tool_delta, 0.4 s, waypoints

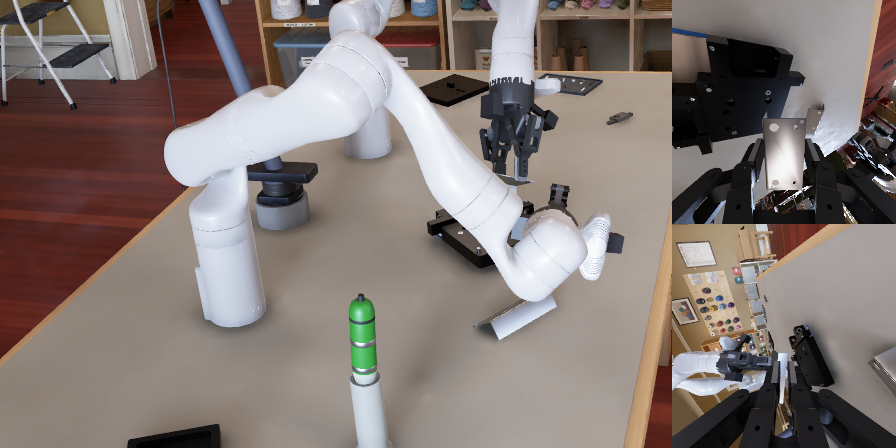R 242 712 1371, 21 32 92, -25 93 -27, 8. L 207 713 1576, -14 80 -58, 58 -41 -70, 44. Camera 851, -5 44 90, 99 12 0

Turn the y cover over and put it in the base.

R502504506477498453501 L493442484529528511490
